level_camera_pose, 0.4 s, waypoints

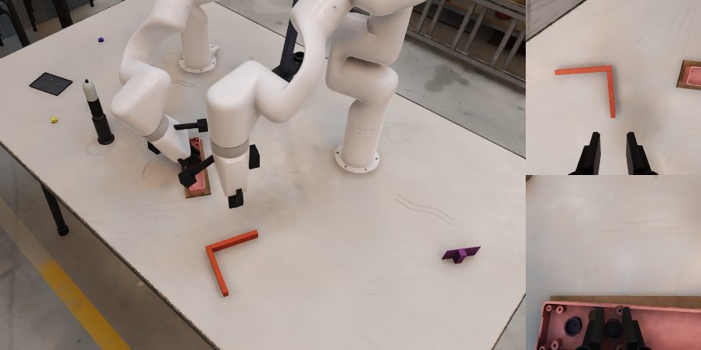R -188 958 899, 47 86 20, 20 12 -97, 18. L -58 812 650, 0 100 0, -31 0 95, 28. Camera 1001, 1 76 65, 100 -1 0
R453739475547586520520512403018 L485703412500600500469500595028

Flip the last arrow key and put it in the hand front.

R453740474547586520520512403009
